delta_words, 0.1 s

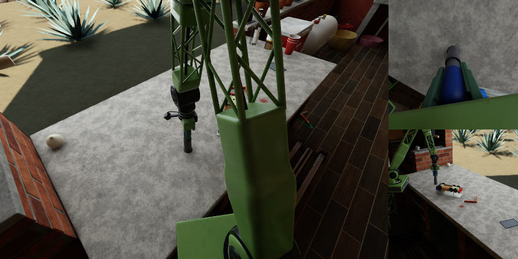R -32 626 525, 1 100 0, -27 1 96, 33. Base. Head -8 48. Camera 739, 0 74 67, 100 0 0

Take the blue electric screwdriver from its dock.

R away 1 tipaway 0 close 33 E501500
